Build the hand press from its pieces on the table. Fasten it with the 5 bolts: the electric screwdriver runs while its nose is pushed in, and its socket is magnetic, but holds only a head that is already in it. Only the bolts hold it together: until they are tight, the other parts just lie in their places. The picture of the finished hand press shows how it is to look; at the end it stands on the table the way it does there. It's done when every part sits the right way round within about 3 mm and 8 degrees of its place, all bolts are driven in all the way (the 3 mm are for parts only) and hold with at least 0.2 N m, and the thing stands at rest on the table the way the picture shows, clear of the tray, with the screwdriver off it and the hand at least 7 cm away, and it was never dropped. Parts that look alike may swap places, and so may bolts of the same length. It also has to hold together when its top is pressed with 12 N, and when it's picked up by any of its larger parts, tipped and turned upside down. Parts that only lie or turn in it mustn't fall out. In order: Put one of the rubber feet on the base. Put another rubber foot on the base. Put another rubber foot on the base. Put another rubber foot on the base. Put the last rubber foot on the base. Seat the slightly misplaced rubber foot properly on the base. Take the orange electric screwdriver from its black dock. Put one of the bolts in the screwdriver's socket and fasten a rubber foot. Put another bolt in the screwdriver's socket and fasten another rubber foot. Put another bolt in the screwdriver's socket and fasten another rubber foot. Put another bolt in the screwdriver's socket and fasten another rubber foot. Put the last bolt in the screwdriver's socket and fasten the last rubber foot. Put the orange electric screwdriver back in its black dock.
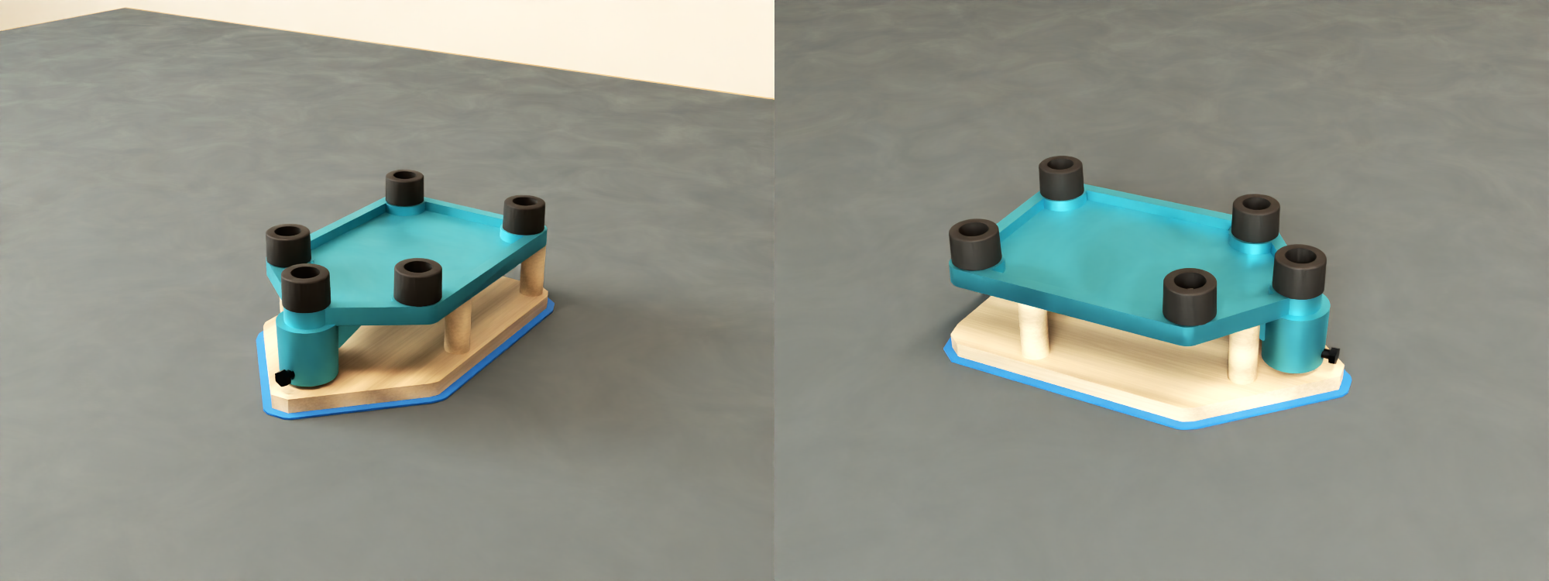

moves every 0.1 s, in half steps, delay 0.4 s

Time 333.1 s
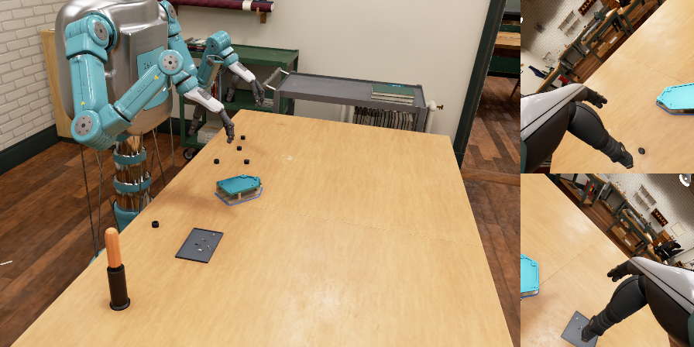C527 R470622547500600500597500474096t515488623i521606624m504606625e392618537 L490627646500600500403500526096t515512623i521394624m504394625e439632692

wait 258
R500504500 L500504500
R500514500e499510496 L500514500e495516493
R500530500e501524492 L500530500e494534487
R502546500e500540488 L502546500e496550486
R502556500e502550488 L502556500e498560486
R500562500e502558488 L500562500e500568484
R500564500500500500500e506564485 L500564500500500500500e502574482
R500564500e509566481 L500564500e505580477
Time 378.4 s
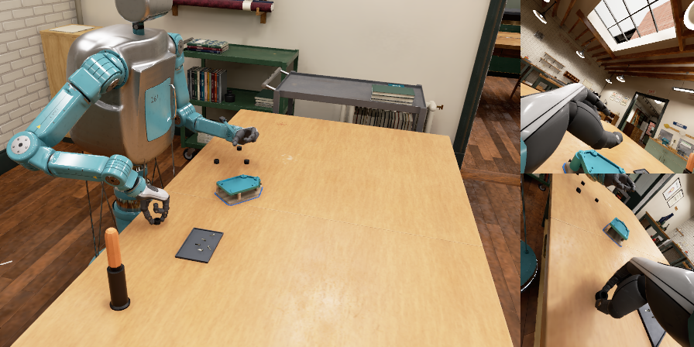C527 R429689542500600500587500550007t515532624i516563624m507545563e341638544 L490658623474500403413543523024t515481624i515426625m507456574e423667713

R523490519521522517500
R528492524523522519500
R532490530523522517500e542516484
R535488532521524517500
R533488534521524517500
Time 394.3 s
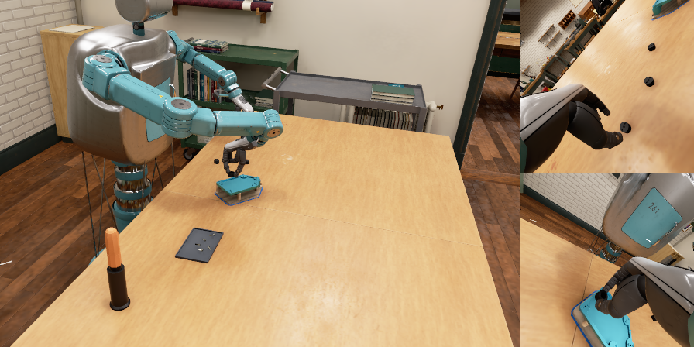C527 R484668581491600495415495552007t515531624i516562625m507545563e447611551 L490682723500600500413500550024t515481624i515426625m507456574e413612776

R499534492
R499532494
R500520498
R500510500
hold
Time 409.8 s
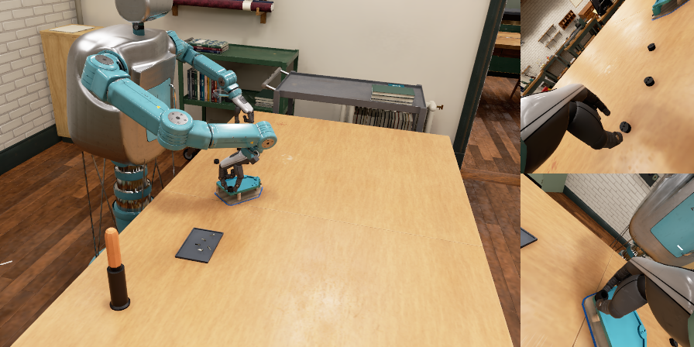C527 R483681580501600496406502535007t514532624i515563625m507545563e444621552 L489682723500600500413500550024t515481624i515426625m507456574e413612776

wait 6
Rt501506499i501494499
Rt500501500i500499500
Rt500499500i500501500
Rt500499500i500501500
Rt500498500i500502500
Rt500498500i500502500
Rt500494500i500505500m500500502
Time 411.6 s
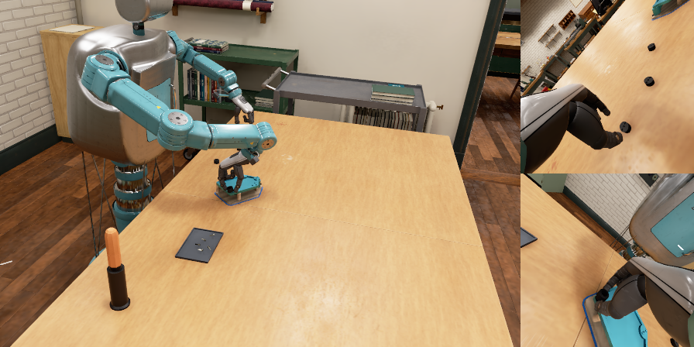C527 R483682580501600496406502535015t514526624i515568625m507545564e444621552 L490682723500600500413500550024t515481624i515426625m507456574e413612776

R500482500t500496500i500504500m500500502e501484494 L499516496
R500472502e505472489 L499524494
R500462502e506464487 L499528494
R501452506e508456485 L499530496
R499448508505506503500m500500501e506454485 L500526498
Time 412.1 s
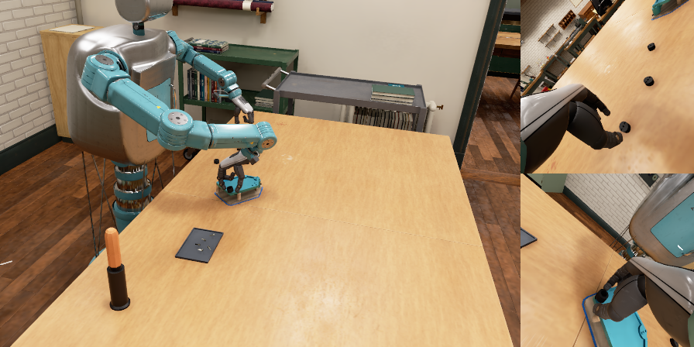C527 R483681580501600496406502535019t515523624i515570625m507543572e444620551 L489683723500600500413500550024t515481624i515426625m507456574e414612776

R501464506509516509500 L498522498
R502482502516526512500e499492496 L500518500
R502492502518528514500 L500514500
R502490502518530514500 L500508500t500496500i500504500
R501490504516530516500 Lt500495500i500505500
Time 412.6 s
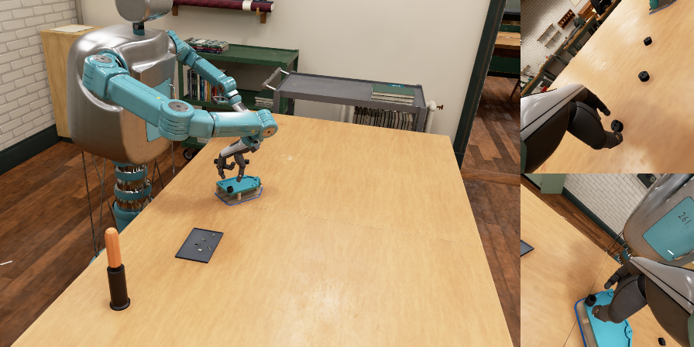C527 R483670581499600498407500538024t515520624i515574625m507543574e445610548 L489690722500600500413500550024t515481624i515426625m507456574e416615775

R503488506516530516500 Lt500495500i500505500
R503488506518528514500 Lt500496500i500505500
R501488506518528514500 Lt500496500i500505500
R501488506518530516500 Lt500496500i500506500
R503488506516530516500 Lt500496500i501506500
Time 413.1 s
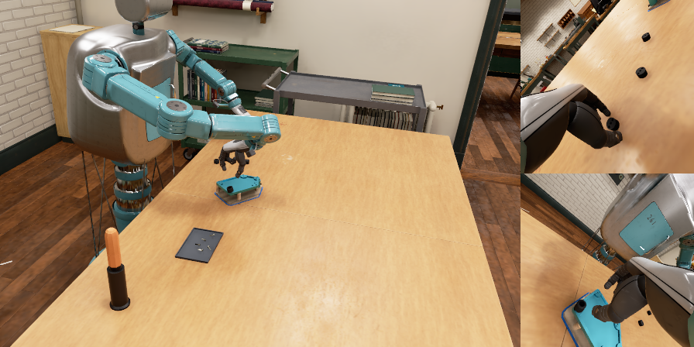C527 R483667583488598515421481559024t515520624i515574625m507543574e444612547 L489693722500600500413500550019t515477624i515430625m507456574e416616775

R501488506516528514500 Lt500496500i501506500
R501488504518528514500 Lt500496500i501506500
R499488504518530514500e479512477 Lt500498499i500503499
R501490504516530514500 Lt500494498i500507497m500500498
R499492504516530514500 Lt500490497i501510496m500500497
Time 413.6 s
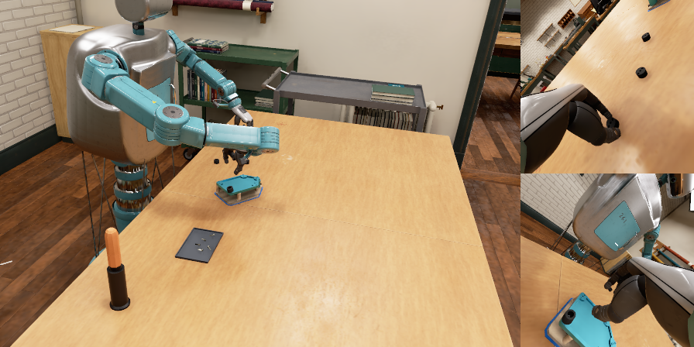C527 R483663585482593532441464572024t515520624i515574625m507543574e442615546 L489693722500600500413500550011t515472624i515437626m507456574e416616775

R499494504518530514500 Lt501489497m500500497
R499496504518530516500 Lt501489497m500500497
R501496504518528516500 Lm500500497
R501496504519526518500 Lm500500497
R501498504519524520500e475532495 Lm500500497
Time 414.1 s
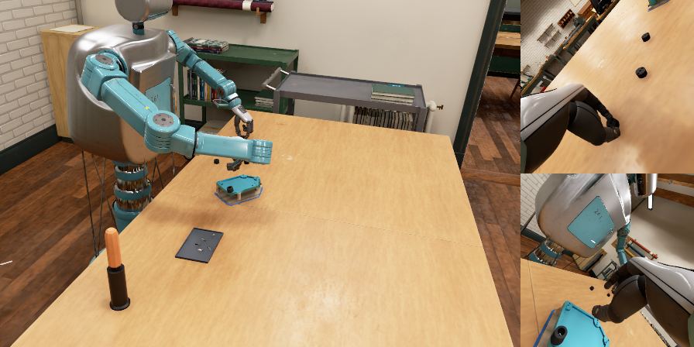C527 R483660587482583552469445578024t515520624i515574625m507543574e434620539 L489693722500600500413500550008t515471624i516440625m507456572e416616775

R501498504519522524500 Lm500500497
R501500504519520524500e474538504 Lm500500497
R501500504519520524500 Lm500500497
R499500506519520524500e469540506 Lm500500497
R499500506519522524500 L500500500
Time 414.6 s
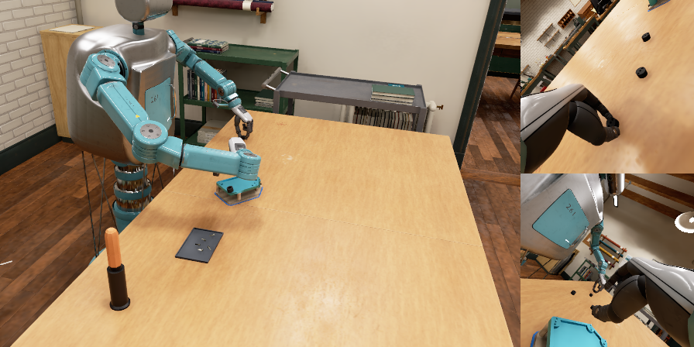C527 R483658588483570569498430571024t515520624i515574625m507543574e427627536 L489693722500600500413500550008t515470624i516439625m507456568e416616775

R499502506519522524500e463540509 Lm500499498
R501502504519520524500
R499504506519520524500e461540511
R499504508519520524500
R499504508519522524500e456540514
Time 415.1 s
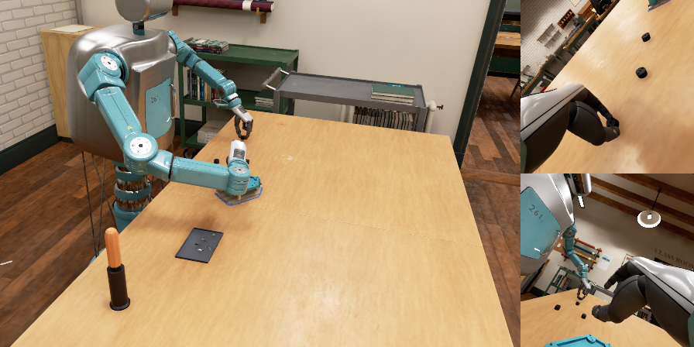C527 R483658590484554583527421556024t515520624i515574625m507543574e419637537 L489693722500600500413500550008t515470624i515439625m507455563e416616775

R499502506517522524500e452538517
R497504506520522526500
R497502505519520524500e452534519
R499504504519520524500e453536525
R499504506519522524500e451534527
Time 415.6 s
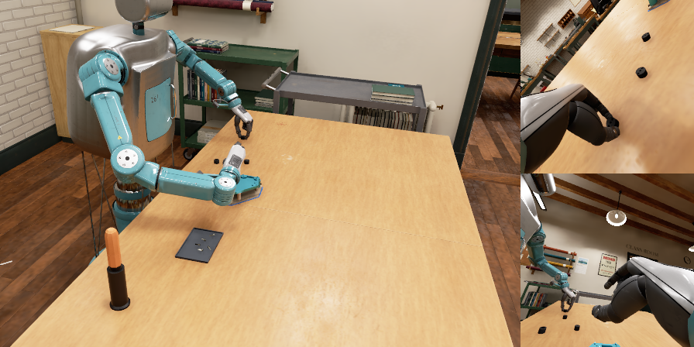C527 R483658592491535593552422535024t515520624i515574625m507543574e408647541 L489693722500600500413500550008t515470624i515439625m507455562e416616775

R497504508519522524500e449530529
R497502506519520524500e450528531
R497502508519520524500e450528533
R497504508519522524500e450526535
R497504506517520524500e452522535
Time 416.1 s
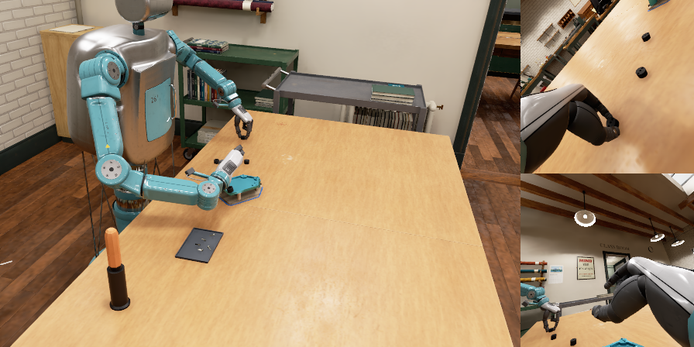C527 R483658594503518598573432510024t515520624i515574625m507543574e395655546 L489693722500600500413500550008t515470624i515439625m507455562e416616775

R497502505515518520500
R499500506512514515500
R499500504510510511500
R498500502507506507500
R500500502503504504500
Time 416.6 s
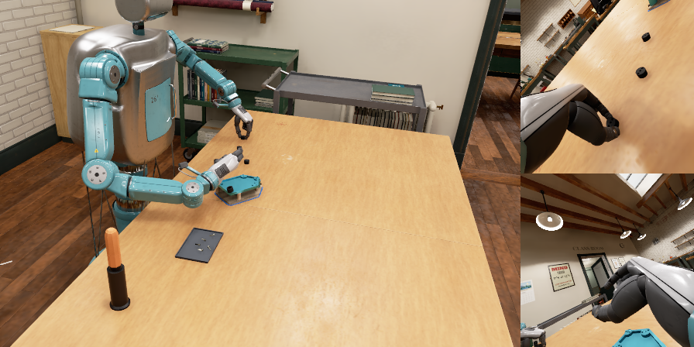C527 R483658596519504598585450486024t515520624i515574625m507543574e383661555 L489693722500600500413500550008t515470624i515439625m507455562e416616775

hold
hold
hold
hold
hold
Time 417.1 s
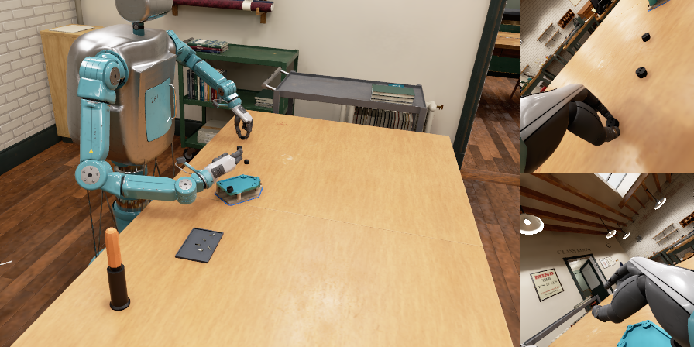C527 R483658596526500597588458477024t515520624i515574625m507543574e380662556 L489693722500600500413500550008t515470624i515439625m507455562e416616775

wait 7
Lt502490497
hold
hold
Lt501490498
L500490500
L500478500
L500464498
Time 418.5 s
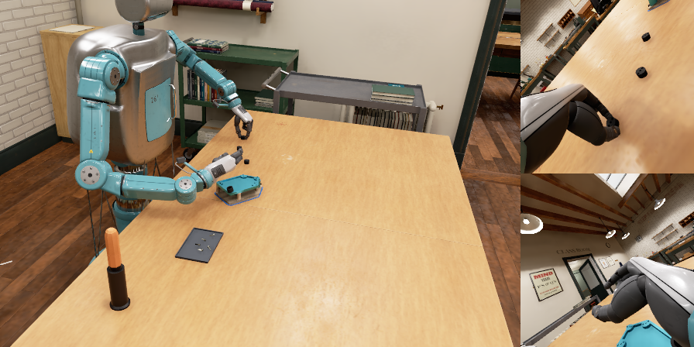C527 R483658597526500597588458477024t515520624i515574625m507543574e380662556 L489693722500600500413500550008t516470624i515439625m507455562e416616775

L501452494
L500456484499498504500
L500468472495494509500t500490497
L503478459488488516500
L503484449483484523500
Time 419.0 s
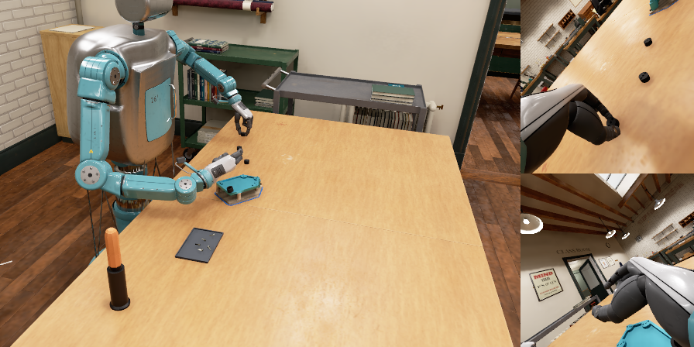C527 R483658597526500597588458477024t515520624i515574625m507543574e380662556 L489686721500600500413500550008t516470624i515439625m507455562e415613776

L502486441483482525500
L502486437483480525500i502510497
L502486441483480523500e561486490
L503486445485482522500e534524485
L503486445485484522500i501510497
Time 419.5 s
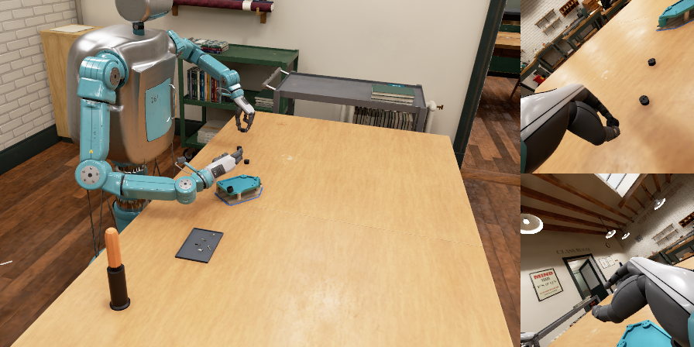C527 R483658597526500597588458477024t515520624i515574625m507543574e380662556 L489680711488599490409493542008t516470624i515439625m507455562e422612776

L502486437483482523500
L501486431481480525500
L502484429481480525500
L502486429481480525500
L500486429481480525500
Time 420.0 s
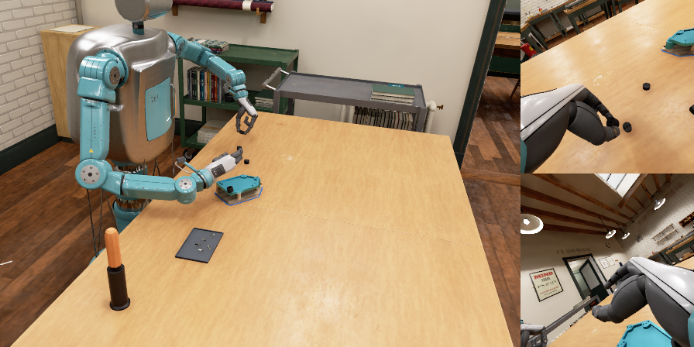C527 R483658597526500597588458477024t515520624i515574625m507543574e380661556 L489676694469591472406477527008t516470624i515439625m507455562e435619771

L501486431481480525500
L501488431481480525500
L501488431481480527500
L499488432481480527500
L499488432481478525500
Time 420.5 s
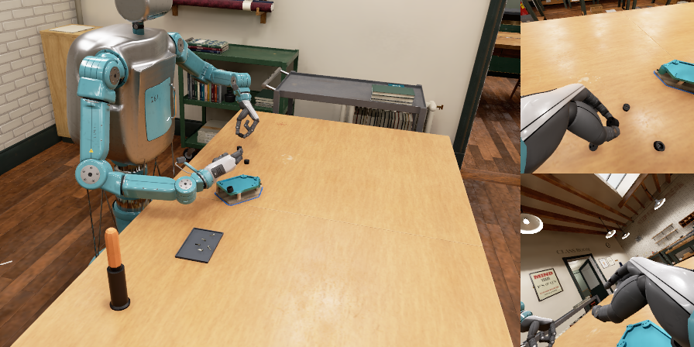C527 R483658597526500597588458477024t515520624i515574625m507543574e380661556 L488672676458577453410461516008t516470624i515439625m507455562e440633761

L499486432481478525500
L499486432481480525500
L498488430481480527500
L498490430481478527500
L496488430481478525500
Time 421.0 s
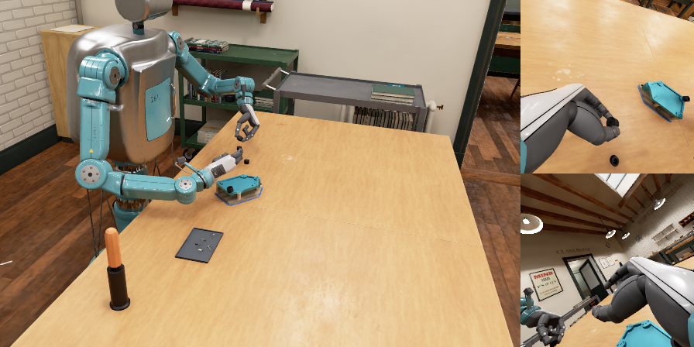C527 R483658597526500597588458477024t515520624i515574625m507543574e380661556 L488667655453554431420440508008t516470624i515439625m507455562e446646746

L496488430481480525500
L496488430481480525500
L496488428481480527500
L496488428481478527500
L496488430483480525500
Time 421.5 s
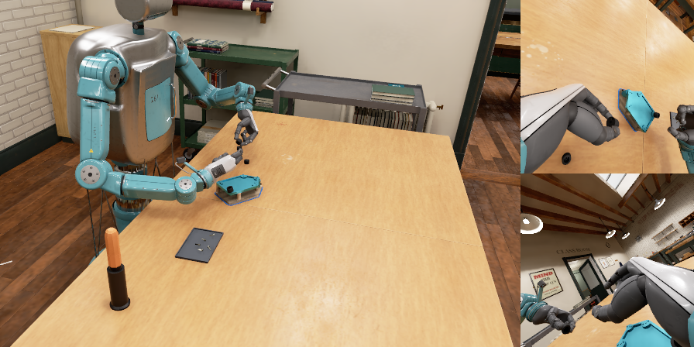C527 R483658597526500597588458477024t515520624i515574625m507543574e380661556 L488663636457530415435424506008t516470624i515439625m507455562e447654732

L496490440485482522500
L497490450486484518500
L497494464490488514500
L497496476493492509500
L498498488
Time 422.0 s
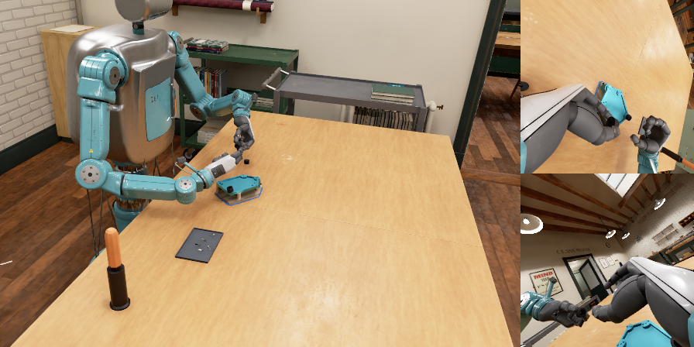C527 R483658597526500597588458477024t515520624i515574625m507543574e380661556 L487659618468507405453412509008t516470624i515439625m507455562e444660716

hold
hold
hold
hold
hold
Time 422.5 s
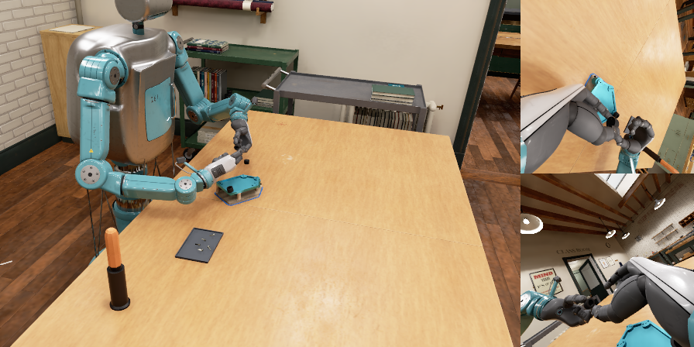C527 R483658597526500597588458477024t515520624i515574625m507543574e380661556 L487658612474500403459410511008t516470624i515439625m507455562e442662711

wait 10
R500500502
R501500510
R504498518
R507498525
R510498531
R508498531
R508498529
R507500523
R504500518
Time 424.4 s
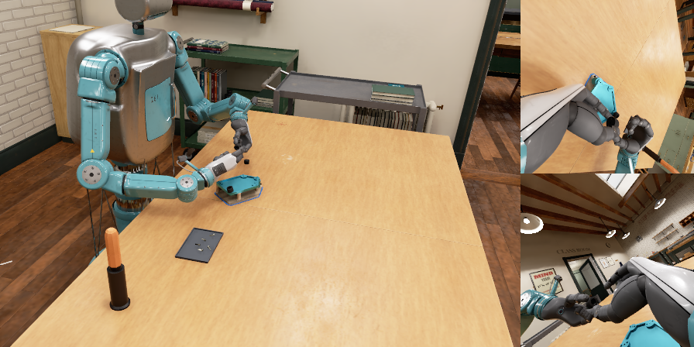C527 R484658600526500597588458477024t515520624i515574625m507543574e381662558 L487658612474500403459410511008t516470624i515439625m507455562e442662711

R504500512
R503500510
hold
hold
Rt500501500
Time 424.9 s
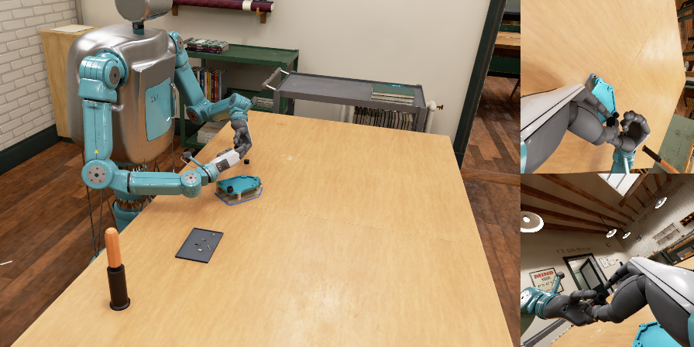C527 R486657607526500597588458477024t515520624i515574625m507543574e383663561 L487658612474500403459410511008t516470624i515439625m507455562e442662711

Rt500505500i500496500
hold
Rt500505500i500496500
Rt500504500i500496500
Rt500504500i500496500
Rt500504500i500496500
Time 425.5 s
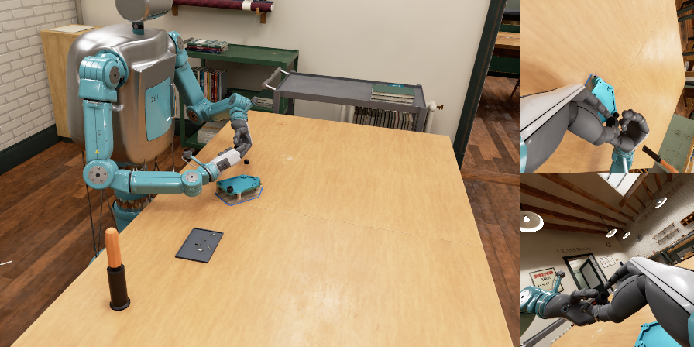C527 R486657608526500597588458477021t515522624i515572625m507543574e383663562 L487658612474500403459410511008t516470624i515439625m507455562e442662711

Rt500504500i500496500
Rt500499500i500496500
Ri500496500
Ri500496500
Ri500496500
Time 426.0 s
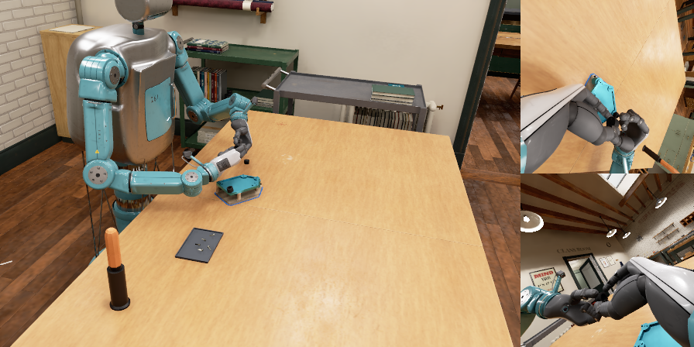C527 R486657608526500597588458477012t515528624i515567625m507543574e383663562 L487658612474500403459410511008t516470624i515439625m507455562e442662711

Ri500496500
hold
Rt500505499i500497499m499500499
Rt501509498i501494497m500500497
Rt501512497i502491496
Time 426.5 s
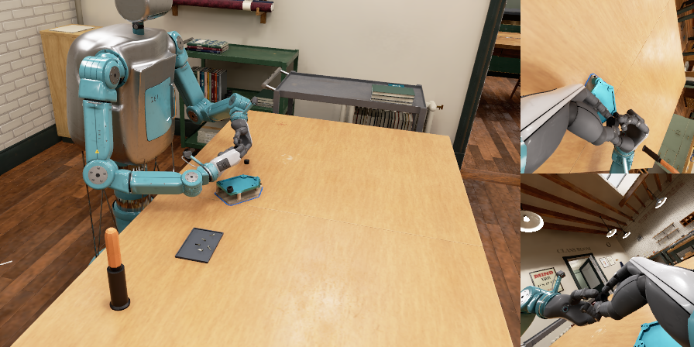C527 R486657608526500597588458477011t515527624i515561625m507543574e383663562 L487658612474500403459410511008t516470624i515439625m507455562e442662711

Rt501510498m500500497
Rm500500497
Ri501491498m500500497
Rm500500497
Rm500500497
Rm500500497
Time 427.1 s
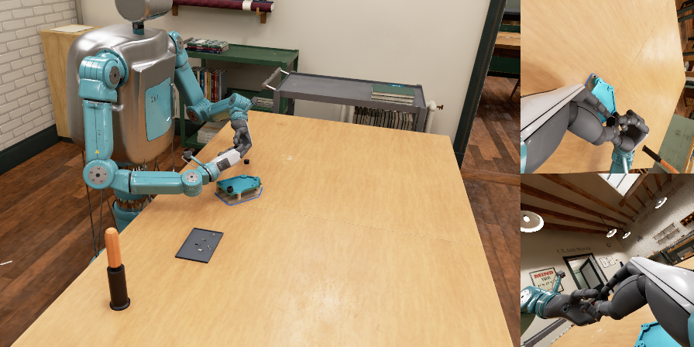C527 R486657608526500597588458477008t515529624i516559625m506543571e383663562 L487658612474500403459410511008t515470624i515439625m507455562e442662711

Rm500500497
Rm500500497
hold
Rm500501498
hold
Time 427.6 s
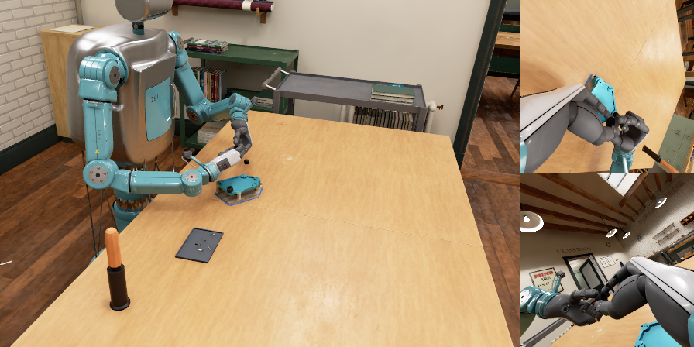C527 R486657608526500597588458477008t515529624i516560625m507544567e383663562 L487658612474500403459410511008t515470624i515439625m507455562e442662711

Rm500501499
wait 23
Lt501492498i501509497
Lt501496499i501504499
Lt500501500i500499500
hold
Lt500502500i500498500
Lt500502500i500498500
Lt500504500i500496500
Lt500509500i500490500m500501505
Lm500501506
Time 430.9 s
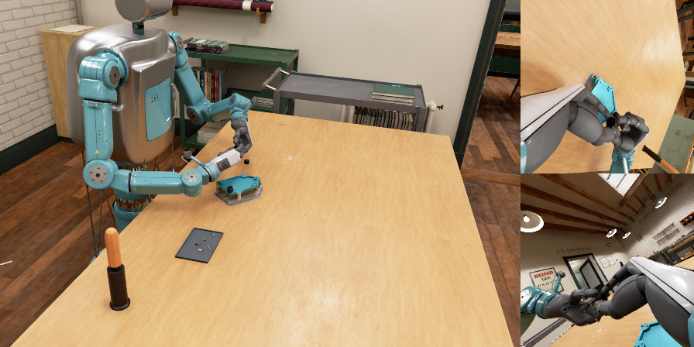C527 R486657608526500597588458477009t515529624i516560625m507545563e383663562 L487658612474500403459410511011t515472624i516436625m507455562e442662711

Lt500505500i500493500m499500506
Lm499500506
Lm500501505
Lm500501504
L501500504
L504500512
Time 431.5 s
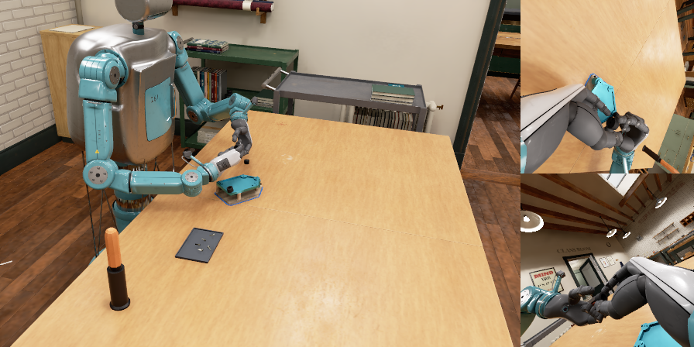C527 R486657608526500597588458477009t515529624i516560625m507545563e383663562 L487658612474500403459410511024t515480624i515426625m506455569e442662711

L507500521m500500501
L508500529
R502502500496498499500 L512500541
R504502497491494495500e515494480 L515500552
R508502497485488492500 L512500547497500490500
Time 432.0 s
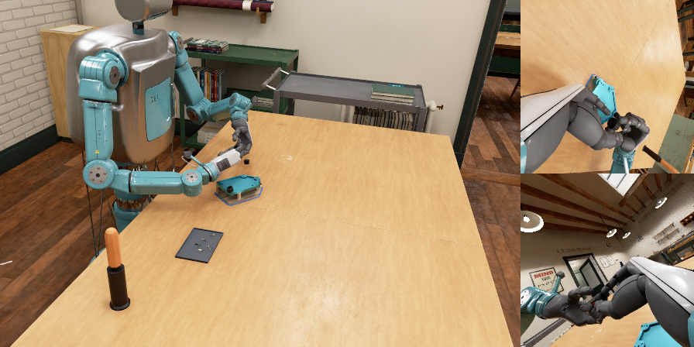C527 R486657608526500597588458477009t515529624i516560625m507545563e383663562 L488658614474500403459410511025t515481624i515425625m506456574e442661713

R510504499481486491500 L505500525493500477500
R512504500478482489500 L501500510491500467500
R514504498476480487500 L503500508491500465500
R514504498474478485500 L503500508491500465500
R514504498472478486500 L503500506491500465500
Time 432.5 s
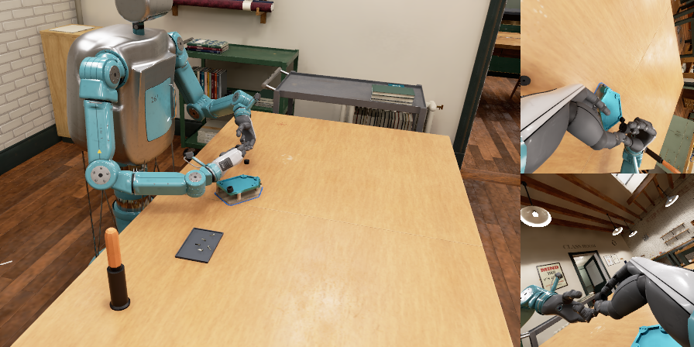C527 R488658608519509598587451487009t515529624i516560625m507545563e388662557 L490658624474500403452413513025t515481624i515425625m506457574e440661721

R514502500472478486500 L501500506491500465500
R514502500472480486500 L503500510489500465500
R514504500474480485500 L503500510489500465500
R514504498474478485500 L503502510489500467500
R514504500472478486500 L501500510491500467500
